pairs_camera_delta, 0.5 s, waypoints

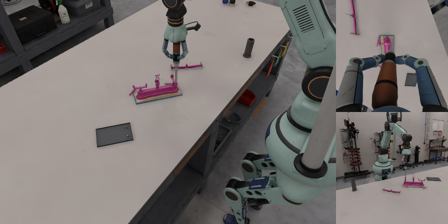R 34 -236 1059, 4 66 75, -24 74 -63, 22, tips 0 -25 144, 14 7 142, -14 7 142. Base. Camera 836, -1 -69 -73

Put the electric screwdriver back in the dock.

position x=-2 y=-20 z=-21 rotation rx=-0.5 ry=+0.0 rz=+0.0 grip=-15 thumb thumb_x=+0 thumb_y=+28 thumb_z=-16 index index_x=-19 index_y=-17 index_z=-16 middle middle_x=+20 middle_y=-18 middle_z=-16
